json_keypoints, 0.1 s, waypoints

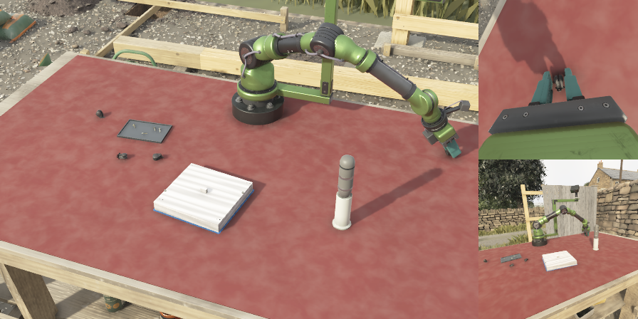R 37 615 20, -34 44 -83, 79 62 1, 27. Camera 1655 613 1116, -74 -31 -60, -37 93 -2
{"arm": {"points": [77.2, 562.6, 120.5, 18.4, 600.6, 20.2, 55.3, 629.5, 20.5]}}

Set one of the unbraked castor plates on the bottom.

{"arm": {"points": [75.4, 563.2, 118.7, 16.2, 601.7, 18.9, 53.0, 630.7, 19.2]}}
